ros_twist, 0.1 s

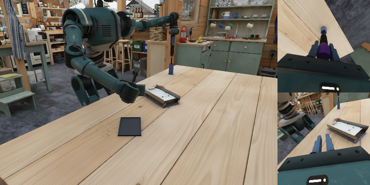R 447 -226 134, -49 84 -23, 87 50 0, 14. L 290 546 263, 0 0 -100, -61 79 0, 35. Base. Camera 939 -918 436, -52 77 -36, 83 56 0

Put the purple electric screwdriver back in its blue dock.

right_twist: {linear: {x: 0.000, y: 0.000, z: 0.000}, angular: {x: 0.00, y: 0.00, z: 0.00}}
right_gripper: {position: 0.014}
left_twist: {linear: {x: 0.000, y: -0.007, z: -0.138}, angular: {x: 0.00, y: 0.00, z: 0.00}}
left_gripper: {position: 0.000}
cmd_vel: {linear: {x: 0.000, y: 0.000}, angular: {z: 0.00}}
